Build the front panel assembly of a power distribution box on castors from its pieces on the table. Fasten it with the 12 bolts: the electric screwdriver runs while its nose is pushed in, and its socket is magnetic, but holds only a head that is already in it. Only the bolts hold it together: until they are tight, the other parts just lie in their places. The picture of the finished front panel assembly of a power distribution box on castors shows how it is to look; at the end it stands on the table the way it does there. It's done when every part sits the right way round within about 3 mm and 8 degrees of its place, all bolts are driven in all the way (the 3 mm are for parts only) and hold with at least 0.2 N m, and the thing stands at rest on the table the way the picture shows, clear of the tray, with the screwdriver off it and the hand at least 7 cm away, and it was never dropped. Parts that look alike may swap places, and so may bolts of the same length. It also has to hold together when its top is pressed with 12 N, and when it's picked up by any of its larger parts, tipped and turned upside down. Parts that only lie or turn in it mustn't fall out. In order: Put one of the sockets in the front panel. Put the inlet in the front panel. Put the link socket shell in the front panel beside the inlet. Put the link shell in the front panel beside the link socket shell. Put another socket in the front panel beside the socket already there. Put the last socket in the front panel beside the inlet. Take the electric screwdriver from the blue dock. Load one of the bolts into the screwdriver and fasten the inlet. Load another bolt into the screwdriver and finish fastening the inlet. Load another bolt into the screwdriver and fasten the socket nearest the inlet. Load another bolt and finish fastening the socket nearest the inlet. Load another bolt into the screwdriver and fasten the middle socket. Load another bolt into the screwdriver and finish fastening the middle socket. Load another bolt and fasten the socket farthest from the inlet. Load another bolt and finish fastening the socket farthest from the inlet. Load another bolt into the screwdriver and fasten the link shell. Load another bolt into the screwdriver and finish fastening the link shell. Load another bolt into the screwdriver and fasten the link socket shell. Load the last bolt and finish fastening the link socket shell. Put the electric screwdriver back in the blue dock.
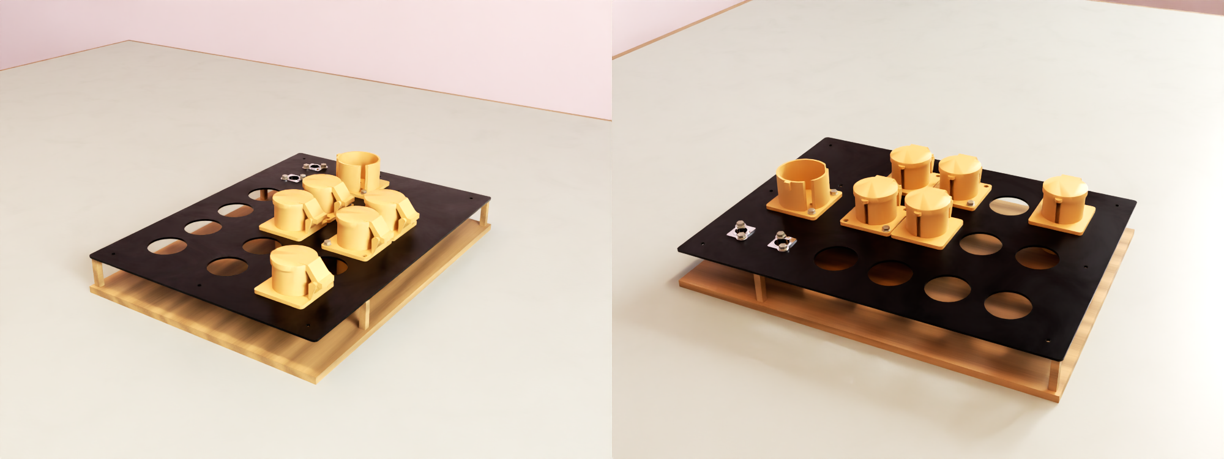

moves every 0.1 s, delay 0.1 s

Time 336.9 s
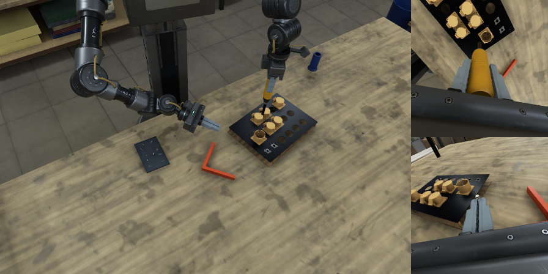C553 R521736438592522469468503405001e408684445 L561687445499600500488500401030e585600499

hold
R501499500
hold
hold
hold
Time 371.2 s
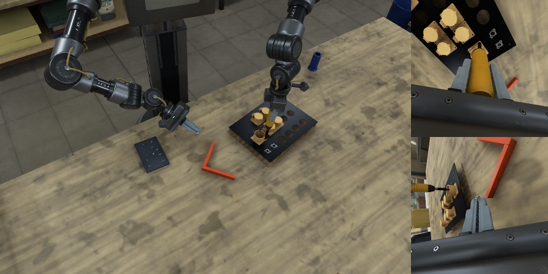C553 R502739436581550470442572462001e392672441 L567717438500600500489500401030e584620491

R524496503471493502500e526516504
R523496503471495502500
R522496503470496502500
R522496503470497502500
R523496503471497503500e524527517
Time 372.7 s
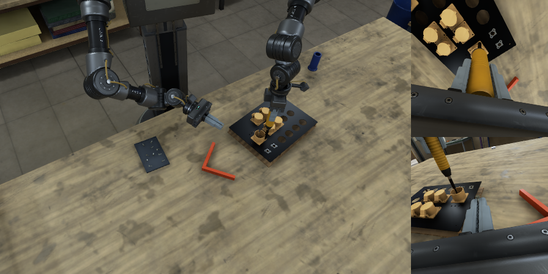C553 R523735439584518449448500415001e414693452 L567717438500600500488500401030e584620491

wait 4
L500503500
L500501501
L500498501
L500495500
L500490500
L501482500
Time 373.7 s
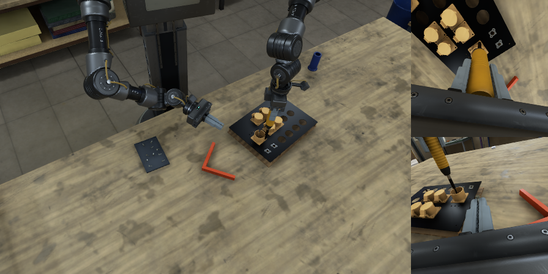C553 R523735439584518449448500415001e414693452 L568716438500600500488500401030e584619492

L500472501
L495466501
L483466500
L466472500
L451479500e478484490
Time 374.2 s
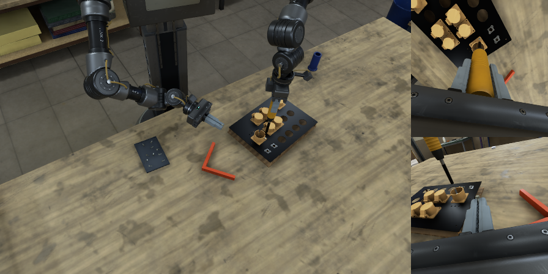C553 R524735439584518449448500415001e414693452 L566703438500600500488500401030e584612493

L444482501
L443483501
L444483502
L447483502
L452485502
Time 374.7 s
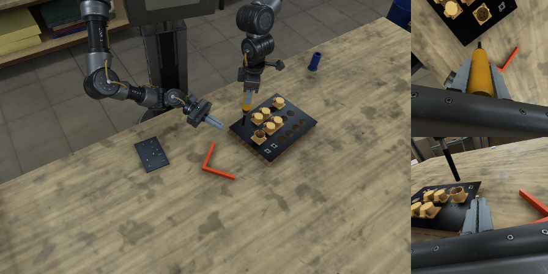C553 R523735439584518449448500415001e414693452 L539694439500600500488500401030e572605488

L460488501e473491492
L473492501
L485495500
hold
L499499500
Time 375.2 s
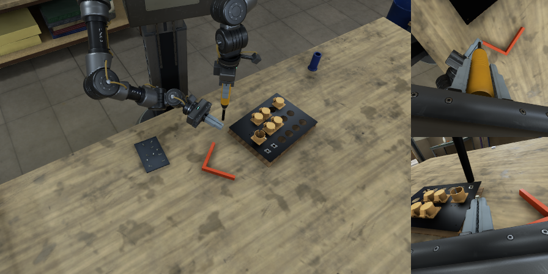C553 R523735439584518449448500415001e414693452 L522689439500600500488500401030e561602485

hold
hold
hold
hold
hold
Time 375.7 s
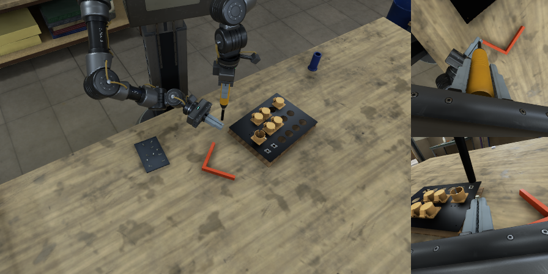C553 R523735439584518449448500415001e414693452 L522689439500600500488500401030e560602485

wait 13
L500503500
L501507500
L502511500
L502512499
L502511500
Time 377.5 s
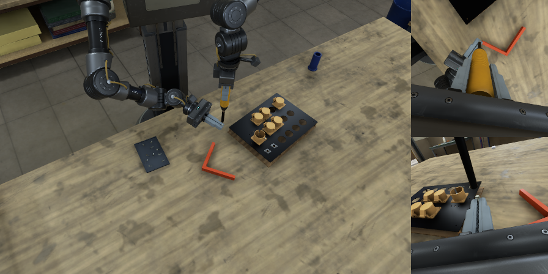C553 R523735439584518449448500415001e414693452 L522693439500600500488500401030e561604484

L501506500
L500503501
L500502501
L500502501
L500502500
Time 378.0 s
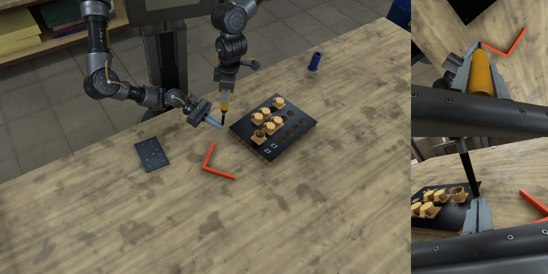C553 R523735439584518449448500415001e414693452 L523696439500600500488500401030e561607483

L500503500
L500504500
L500506500
L500506500
L500505500
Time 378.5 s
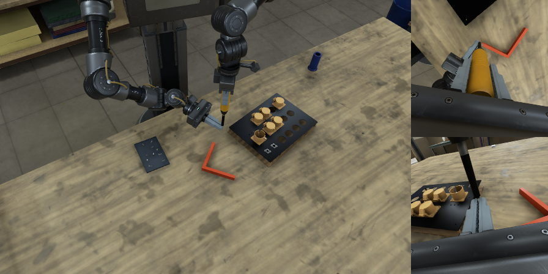C553 R523736439584519449448500415001e414693452 L523697439499600500488500401030e561608483

hold
L500500501
L500497501
L500497501
L500498500
